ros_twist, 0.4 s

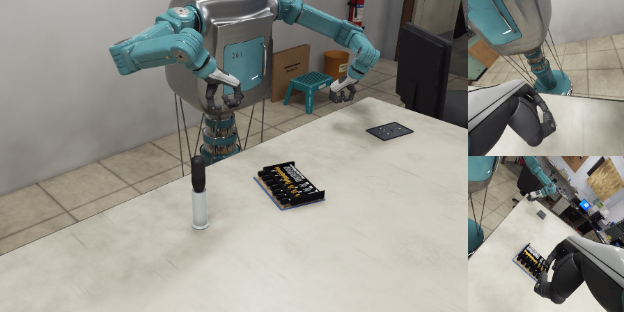R 494 -404 269, 1 0 -100, 34 94 0, 7, tips 18 31 107, 18 63 108, 6 44 74. L 410 270 76, 2 33 -94, 73 64 24, 0, tips 18 -38 105, 19 -56 108, 6 -45 63. Base. Camera 1447 -1241 823, -65 59 -48, 67 74 0

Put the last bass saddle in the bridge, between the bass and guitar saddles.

right_twist: {linear: {x: 0.000, y: 0.000, z: 0.000}, angular: {x: 0.00, y: 0.00, z: 0.00}}
right_gripper: {position: 0.007}
right_thumb: {thumb_x: 0.000, thumb_y: 0.000, thumb_z: 0.000}
right_index: {index_x: 0.000, index_y: 0.000, index_z: 0.000}
right_middle: {middle_x: 0.000, middle_y: 0.000, middle_z: 0.000}
left_twist: {linear: {x: 0.000, y: 0.001, z: 0.000}, angular: {x: 0.00, y: 0.00, z: 0.00}}
left_gripper: {position: 0.000}
left_thumb: {thumb_x: 0.000, thumb_y: 0.000, thumb_z: 0.000}
left_index: {index_x: 0.000, index_y: 0.000, index_z: 0.000}
left_middle: {middle_x: 0.000, middle_y: 0.000, middle_z: 0.000}
cmd_vel: {linear: {x: 0.029, y: -0.165}, angular: {z: -0.011}}
